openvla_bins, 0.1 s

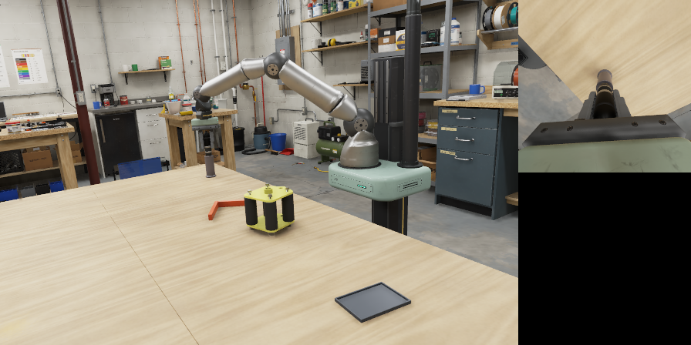R -225 -117 1702, 8 97 25, -100 7 1, 30. Base. Camera 426, -7 -97 -24

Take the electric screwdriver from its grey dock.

128 128 128 128 128 128 2 128 128 128
